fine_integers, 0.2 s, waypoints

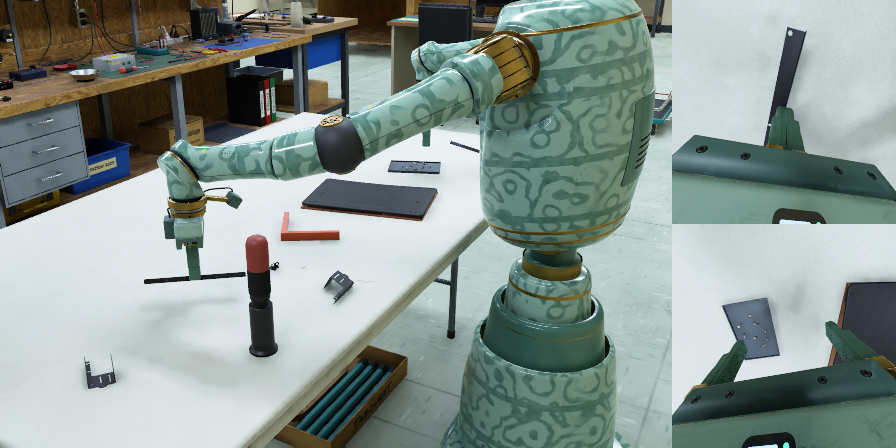R 442 -300 118, 0 0 -100, -42 91 0, 110. L 518 564 59, 0 0 -100, -64 77 0, 0. Base. Camera -332 1442 648, 48 -79 -38, -86 -52 -2
44221,-29995,11848,6794,-30640,-49,11000,51832,56404,5899,-10706,29521,37,0,0,0,0

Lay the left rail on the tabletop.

45277,-30640,12002,6797,-30645,-47,11000,50921,53868,6042,-11350,29285,39,0,0,0,0
